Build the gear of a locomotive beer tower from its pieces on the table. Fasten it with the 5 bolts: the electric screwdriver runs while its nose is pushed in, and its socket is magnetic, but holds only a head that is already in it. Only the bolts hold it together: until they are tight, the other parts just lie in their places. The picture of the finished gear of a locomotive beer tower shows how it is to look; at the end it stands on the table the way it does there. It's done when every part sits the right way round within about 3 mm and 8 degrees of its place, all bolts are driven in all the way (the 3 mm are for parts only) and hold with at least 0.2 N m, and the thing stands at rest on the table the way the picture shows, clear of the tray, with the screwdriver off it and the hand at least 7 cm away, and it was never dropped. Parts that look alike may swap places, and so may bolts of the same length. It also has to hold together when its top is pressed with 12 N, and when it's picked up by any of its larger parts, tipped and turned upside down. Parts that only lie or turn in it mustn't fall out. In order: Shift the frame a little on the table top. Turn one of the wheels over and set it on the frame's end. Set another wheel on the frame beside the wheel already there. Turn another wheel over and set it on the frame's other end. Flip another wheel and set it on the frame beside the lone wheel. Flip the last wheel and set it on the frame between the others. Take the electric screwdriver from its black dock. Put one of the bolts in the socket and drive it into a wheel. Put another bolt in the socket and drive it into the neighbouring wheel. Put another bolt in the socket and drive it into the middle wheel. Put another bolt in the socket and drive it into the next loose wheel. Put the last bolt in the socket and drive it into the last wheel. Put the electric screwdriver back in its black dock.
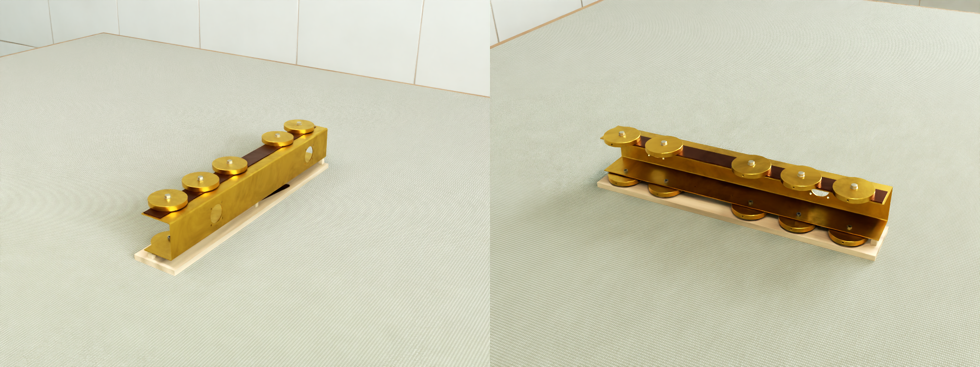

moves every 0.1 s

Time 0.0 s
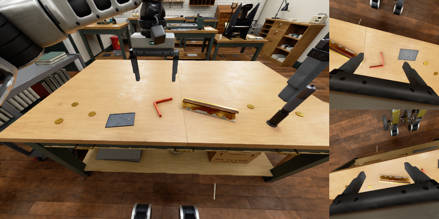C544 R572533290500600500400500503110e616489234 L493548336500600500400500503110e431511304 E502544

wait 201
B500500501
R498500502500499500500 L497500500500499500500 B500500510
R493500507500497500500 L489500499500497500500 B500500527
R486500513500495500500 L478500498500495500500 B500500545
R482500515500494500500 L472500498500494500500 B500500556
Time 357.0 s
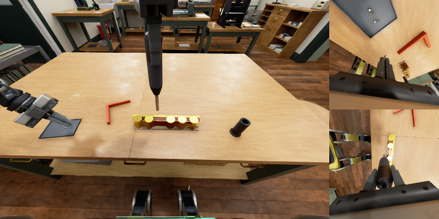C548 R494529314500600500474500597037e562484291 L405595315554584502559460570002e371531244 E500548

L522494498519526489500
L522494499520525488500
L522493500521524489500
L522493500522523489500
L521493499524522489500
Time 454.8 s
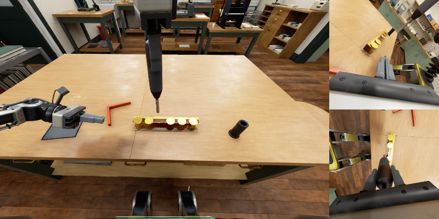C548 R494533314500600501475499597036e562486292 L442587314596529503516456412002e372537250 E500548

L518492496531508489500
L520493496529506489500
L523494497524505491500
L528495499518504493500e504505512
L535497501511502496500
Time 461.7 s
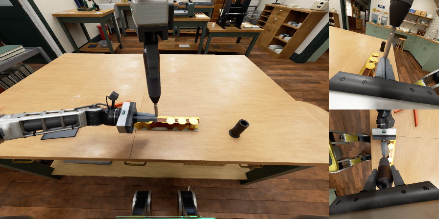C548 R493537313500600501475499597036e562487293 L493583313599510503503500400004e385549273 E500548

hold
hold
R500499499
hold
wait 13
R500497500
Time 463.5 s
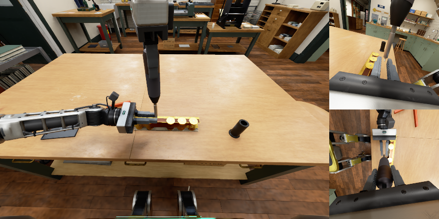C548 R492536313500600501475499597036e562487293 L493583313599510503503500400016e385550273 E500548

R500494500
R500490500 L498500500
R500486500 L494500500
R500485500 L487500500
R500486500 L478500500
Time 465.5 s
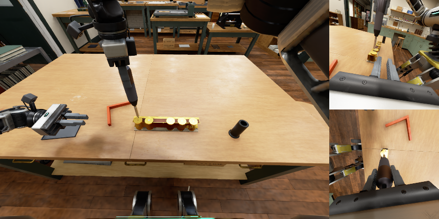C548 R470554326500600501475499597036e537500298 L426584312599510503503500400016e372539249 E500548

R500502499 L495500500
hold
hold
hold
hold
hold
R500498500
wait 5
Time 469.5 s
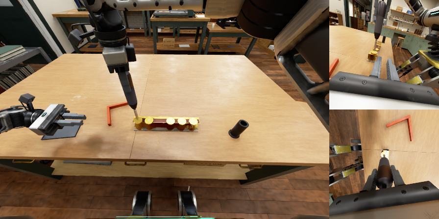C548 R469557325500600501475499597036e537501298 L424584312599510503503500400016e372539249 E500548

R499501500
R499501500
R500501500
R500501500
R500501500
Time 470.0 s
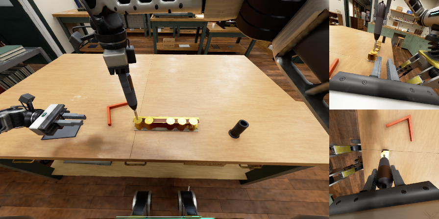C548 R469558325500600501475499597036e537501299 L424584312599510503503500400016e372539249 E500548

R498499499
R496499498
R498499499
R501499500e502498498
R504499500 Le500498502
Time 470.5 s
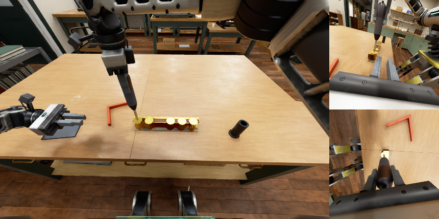C548 R469558325500600501475499597036e536501298 L424584312599510503503500400016e372539249 E500548

R505499500
R503499501
R499499501499500499500
R496499501
R495499500
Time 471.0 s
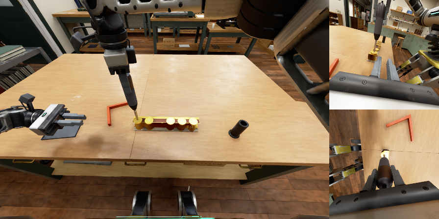C548 R469558325500600500475500597036e536501298 L424584312599510503503500400016e372539249 E500548

R498499500
R501499499
R502499499
hold
R500499500500500500500
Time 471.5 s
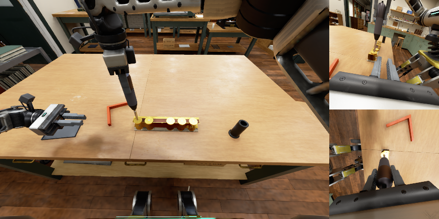C548 R469558325500600500474500597036e536501298 L424584312599510503503500400016e372539249 E500548

hold
hold
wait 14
R500500499
R500501499
R500503500
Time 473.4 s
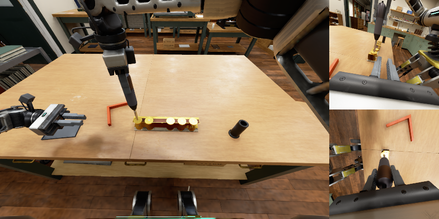C548 R469558325500600501474499597036e536501298 L424584312599510503503500400016e372539249 E500548

R500504500
R500505500
hold
R500504500
hold
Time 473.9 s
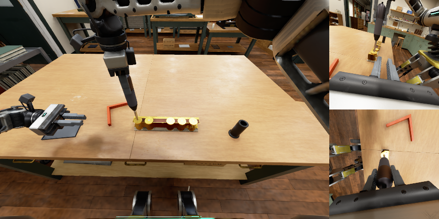C548 R469559325500600501474499597036e536501298 L424584312599510503503500400016e372539250 E500548

hold
hold
R500504500
hold
hold
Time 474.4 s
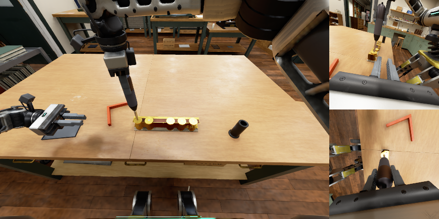C548 R469559325500600501474499597036e536501298 L424584312599510503503500400016e372539250 E500548

hold
hold
hold
hold
hold
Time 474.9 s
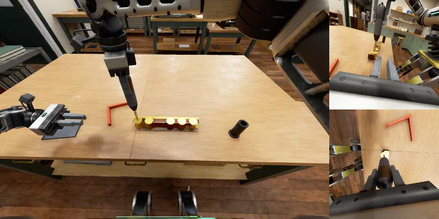C548 R469559325500600501474499597036e536501298 L424584312599510503503500400016e372539250 E500548

hold
hold
hold
R500504500
hold
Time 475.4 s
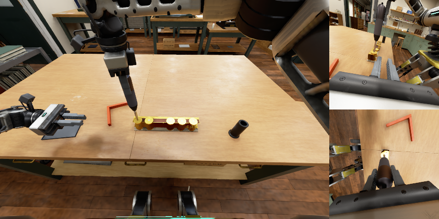C548 R469560325500600501474499597036e536501299 L424584312599510503503500400016e372539250 E500548

hold
hold
R500504500
hold
hold
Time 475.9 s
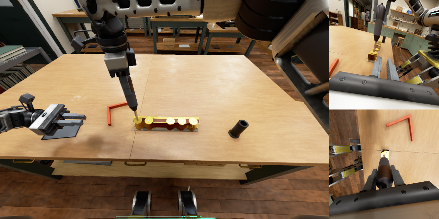C548 R469560325500600501474499597036e536501299 L424584312599510503503500400016e372539250 E500548

hold
hold
hold
hold
hold
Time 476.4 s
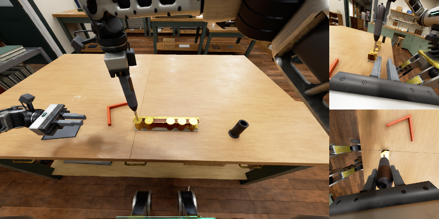C548 R469560325500600501474499597036e536501299 L424584312599510503503500400016e372539250 E500548

hold
R500504500
hold
hold
R499503500
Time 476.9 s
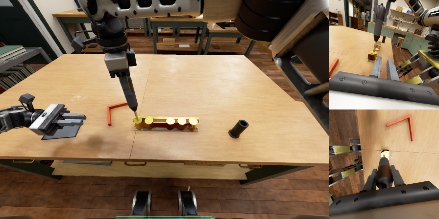C548 R469560325500600501474499597036e536501299 L424584312599510503503500400016e372539250 E500548

hold
hold
R500503500
hold
R500504500
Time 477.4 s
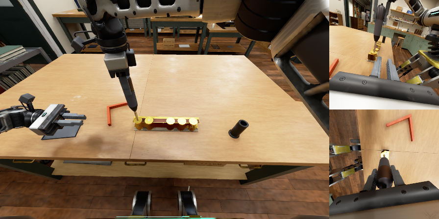C548 R469560325500600501474499597036e536501299 L424584312599510503503500400016e372539250 E500548

hold
hold
hold
hold
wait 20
R500502500
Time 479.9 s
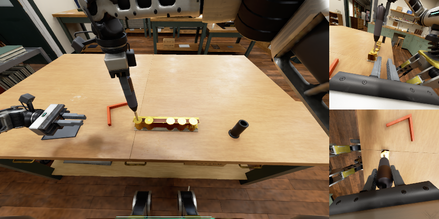C548 R469560325500600501474499597036e536502299 L424584312599510503503500400016e372539250 E500548

R500501500
R500500500
R500499500500499500500
R500498500500497500500
R500498499500496500500
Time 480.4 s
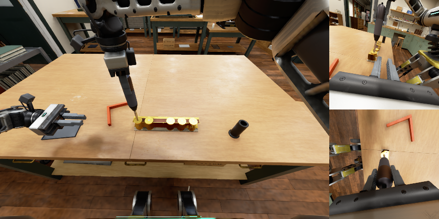C548 R469559325500600501473499596036e536501298 L424584312599510503503500400016e372539249 E500548

R500498500500497500500
R500497500500498500500
R500496500
hold
R500496499
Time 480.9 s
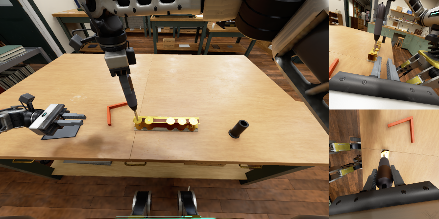C548 R469559325500600501469499595036e536501298 L424584312599510503503500400016e372539249 E500548

hold
hold
hold
hold
hold
hold
hold
hold
hold
hold
hold
hold
R500498500
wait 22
R500498500
R500497500
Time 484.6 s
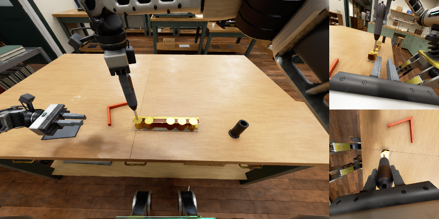C548 R469559325500600501469499595036e536501298 L424584312599510503503500400016e372539249 E500548

R500493500
R500487500
R502482499
R505478499
R514478499500501500500
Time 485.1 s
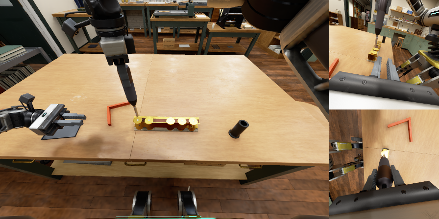C548 R471551325500600501470499595036e537498297 L424584312599510503503500400016e372539249 E500548

R524482498500502500500
R536488497500503500500
R544493497500504500500
R549495497499505500500
R550496496499505500500e548493493
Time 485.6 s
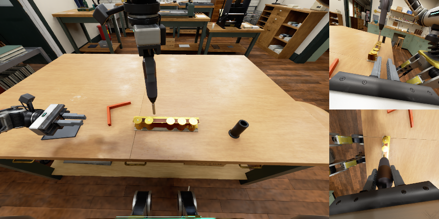C548 R492546324499600500476500597036e557493297 L424584312599510503503500400016e372539249 E500548

R549496495500504500500
R548496495500504500500
R549495495500505499500
R550496495500505499500
R549496495500504500500e542502482
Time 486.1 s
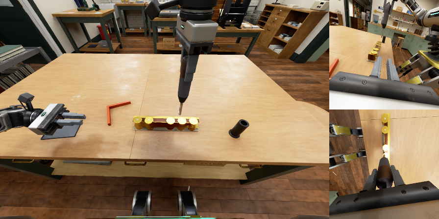C548 R518544321500600501484499599036e582492291 L424583312599510503503500400016e372539249 E500548

R549496496499504500500
R549495497499504500500
R548495497500504499500
R548495496500505499500e533507476
R548495496500505500500
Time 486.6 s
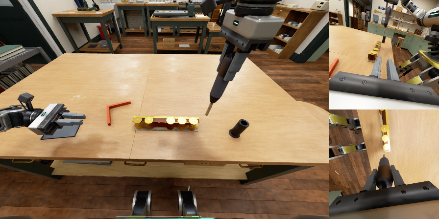C548 R544542319500600500493500600036e602495279 L424583312599510503503500400016e372539249 E500548

R549497496500504500500
R549498496500504500500
R547499496500504500500e524513475
R544499497500503499500
R540501498500502499500
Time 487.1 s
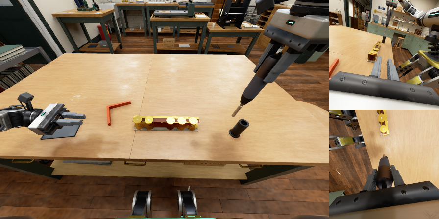C548 R569542317500600501499499600036e616503266 L424583312599510503503500400016e372539249 E500548

R537503499
R532505499500501500500
R526505498
R519504498
R512502499
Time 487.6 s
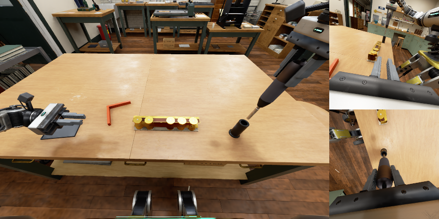C548 R584545316500600501500499600036e622510259 L424583312599510503503500400016e372539249 E500548

R506500500
R502499500
hold
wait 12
R500499499
R499501499
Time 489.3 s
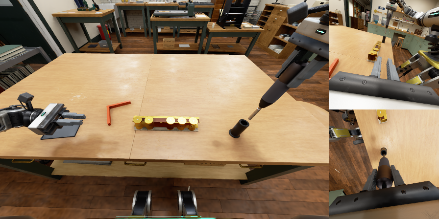C548 R585546316500600501500499600036e623511258 L424583312599510503503500400016e372539249 E500548

R497505500
R496509500
R496512500
R497514499
R498515499e501502498
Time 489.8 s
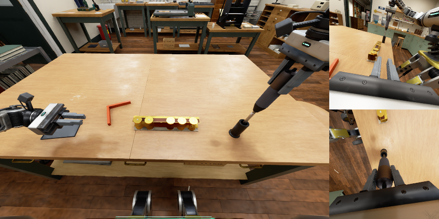C548 R583552316500600501500499600036e623513258 L424583312599510503503500400016e372539249 E500548

R499518499
R500521500
R501526500
R500526500
R499524499
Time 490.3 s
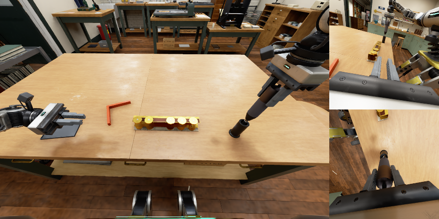C548 R583565316500600501500499600036e625516257 L424583312599510503503500400016e372539249 E500548

R499520499
R500515499
R500509500
R500505500
R500502500
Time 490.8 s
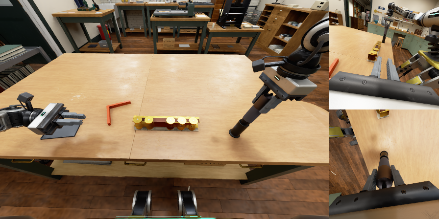C548 R583572316500600501500499600036e625518257 L424583312599510503503500400016e372539249 E500548

R500500500
R500500500500500500525
hold
hold
hold
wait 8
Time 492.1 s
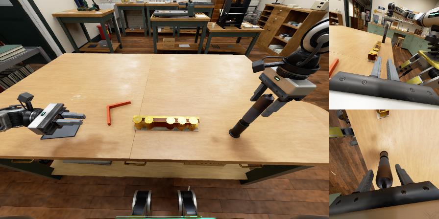C548 R583572316500600501500499600061e625519257 L424583312599510503503500400016e372539249 E500548

R500498500
R500493500
R500485500
R500473500e498489500
R499464499
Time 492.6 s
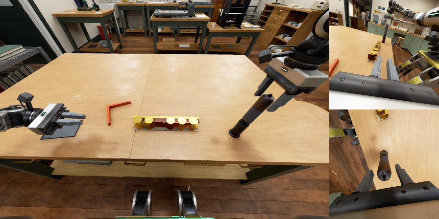C548 R583564316500600501500499600061e625517257 L424583312599510503503500400016e372539249 E500548

R495460497
R489464493
R480473487
R471483480
R463493475
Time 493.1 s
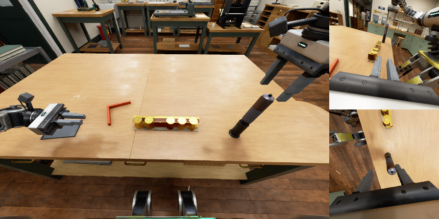C548 R573549309500600501500499600061e623511258 L424583312599510503503500400016e372539249 E500548

R460499474e493486507
R462501476
R467500480
R477500486
R487500492
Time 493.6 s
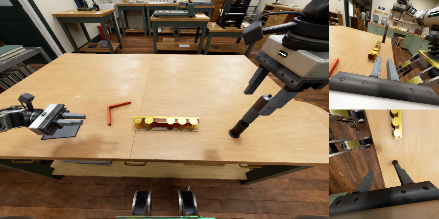C548 R556550299500600501500499600061e619504263 L424584312599510503503500400016e372539249 E500548

R494501497
hold
R500500500
hold
hold
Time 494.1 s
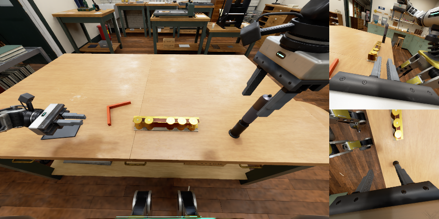C548 R555550298500600501500499600061e618504263 L424584312599510503503500400016e372539249 E500548

hold
hold
hold
hold
hold
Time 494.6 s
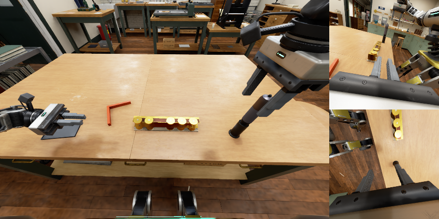C548 R555550298500600501500499600061e618504263 L424584312599510503503500400016e372539249 E500548

done
